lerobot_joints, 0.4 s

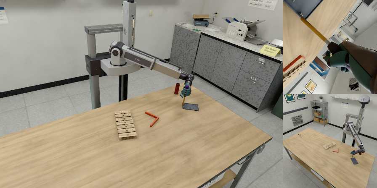R joints -48 74 240 -75 -97 12, 616 324 918, 0 -99 -11, 98 3 -21, 0, tips 36 64 102, 19 32 73, 5 29 74, -9 26 68, -20 28 67. Torso joints 675. Base. Camera 1591 -749 1815, -69 47 -55, 53 85 6
{"j1.pos": -48.3, "j2.pos": 74.2, "j3.pos": 240.1, "j4.pos": -74.9, "j5.pos": -96.9, "j6.pos": 11.9, "grip.pos": 0, "thumb_x.pos": 36.0, "thumb_y.pos": 63.8, "thumb_z.pos": 102.2, "index_x.pos": 19.1, "index_y.pos": 31.6, "index_z.pos": 73.5, "middle_x.pos": 5.4, "middle_y.pos": 28.9, "middle_z.pos": 73.9, "ring_x.pos": -8.5, "ring_y.pos": 25.9, "ring_z.pos": 68.3, "little_x.pos": -19.7, "little_y.pos": 27.7, "little_z.pos": 66.6, "t1.pos": 675.0, "forward.pos": 0.0, "left.pos": 0.0, "turn_left.pos": 0.0}

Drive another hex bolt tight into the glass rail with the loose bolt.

{"j1.pos": -48.4, "j2.pos": 74.7, "j3.pos": 237.4, "j4.pos": -74.1, "j5.pos": -96.4, "j6.pos": 13.5, "grip.pos": 0, "thumb_x.pos": 34.0, "thumb_y.pos": 65.6, "thumb_z.pos": 101.9, "index_x.pos": 19.8, "index_y.pos": 30.4, "index_z.pos": 70.4, "middle_x.pos": 5.4, "middle_y.pos": 28.7, "middle_z.pos": 73.7, "ring_x.pos": -8.8, "ring_y.pos": 25.9, "ring_z.pos": 64.3, "little_x.pos": -17.7, "little_y.pos": 28.7, "little_z.pos": 52.5, "t1.pos": 675.1, "forward.pos": 0.0, "left.pos": 0.1, "turn_left.pos": 0.0}
